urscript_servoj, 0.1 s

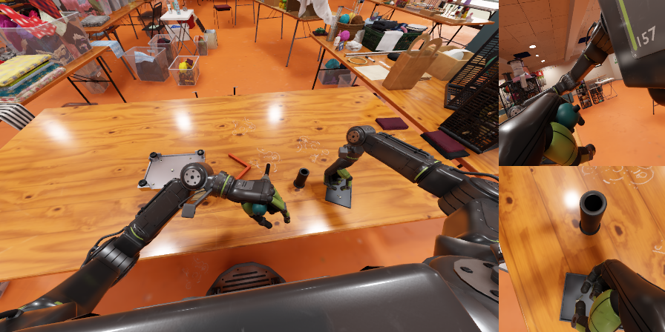R joints 49 61 -60 80 84 -91 -16, 369 -403 40, -70 -20 -68, 52 51 -68, 5, tips 17 33 107, 18 61 108, 6 43 74, -10 40 66, -21 39 60. L joints 31 19 -48 117 100 -65 -31, 230 -97 208, -47 -52 -71, 7 78 -62, 20, tips 15 -22 125, 15 -71 125, 7 -44 74, -10 -37 71, -21 -33 68. Torso joints 408. Base. Head -8 52. Camera 97 -12 610, 61 -8 -79, -14 -99 0
servoj([0.8488, 1.0574, -1.0444, 1.3933, 1.4707, -1.5940, -0.2852]) # right
rq_move(243) # right
set_thumb([0.017, 0.033, 0.107]) # right
set_index([0.018, 0.061, 0.108]) # right
set_middle([0.006, 0.043, 0.074]) # right
set_ring([-0.010, 0.040, 0.066]) # right
set_little([-0.021, 0.039, 0.060]) # right
servoj([0.5339, 0.3358, -0.8385, 2.0377, 1.7504, -1.1369, -0.5350]) # left
rq_move(201) # left
set_thumb([0.015, -0.022, 0.125]) # left
set_index([0.015, -0.071, 0.125]) # left
set_middle([0.007, -0.044, 0.074]) # left
set_ring([-0.010, -0.037, 0.071]) # left
set_little([-0.021, -0.033, 0.068]) # left
set_torso([0.408])
set_base([0.000, 0.000, 0.0000])
set_head([-0.1359, 0.9037])

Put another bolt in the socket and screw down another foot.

servoj([0.8411, 1.0559, -1.0250, 1.3665, 1.5241, -1.5928, -0.4553]) # right
rq_move(242) # right
set_thumb([0.017, 0.033, 0.106]) # right
set_index([0.018, 0.061, 0.107]) # right
set_ring([-0.010, 0.040, 0.065]) # right
servoj([0.5382, 0.3366, -0.8390, 2.0414, 1.7464, -1.1373, -0.5328]) # left
rq_move(202) # left
set_thumb([0.015, -0.023, 0.124]) # left
set_middle([0.007, -0.044, 0.072]) # left
set_ring([-0.010, -0.043, 0.060]) # left
set_little([-0.021, -0.039, 0.052]) # left
set_base([0.000, 0.000, 0.0002])
